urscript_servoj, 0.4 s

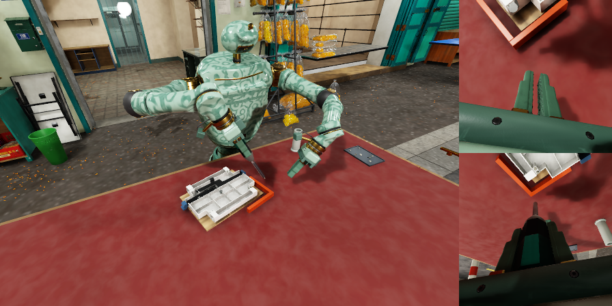R joints 117 52 -91 98 138 -86 -10, 565 -186 223, 12 47 -87, -98 18 -4, 33. L joints 93 20 -84 70 133 -82 117, 590 4 71, -14 -57 -81, -80 55 -25, 8. Torso joints 199. Base. Camera 1079 -452 598, -77 32 -55, 41 91 -5
servoj([2.0463, 0.9114, -1.5836, 1.7117, 2.4090, -1.5016, -0.1790]) # right
rq_move(178) # right
servoj([1.6182, 0.3491, -1.4591, 1.2133, 2.3264, -1.4233, 2.0363]) # left
rq_move(236) # left
set_torso([0.199])
set_base([0.000, 0.000, 0.0000])

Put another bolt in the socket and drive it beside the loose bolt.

servoj([2.1460, 0.8799, -1.6909, 1.5746, 2.4868, -1.7080, -0.1901]) # right
rq_move(255) # right
servoj([1.5801, 0.4624, -1.3921, 1.2752, 2.2771, -1.5602, 1.5171]) # left
rq_move(234) # left
set_torso([0.201])
